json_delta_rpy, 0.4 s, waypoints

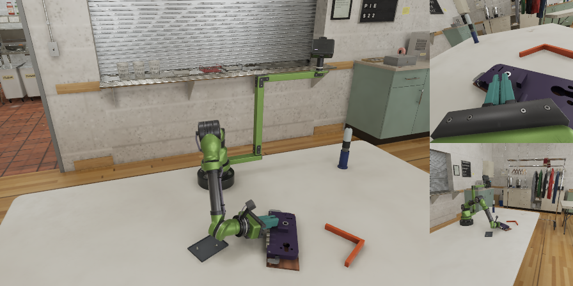R 394 87 46, -18 95 -24, 98 19 0, 6. Camera 1160 -344 725, -88 26 -40, 29 96 -2

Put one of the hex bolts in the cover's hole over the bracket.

{"arm": {"position": {"x": 0.1, "y": -0.1, "z": 0.1}, "grip": 0.23}}
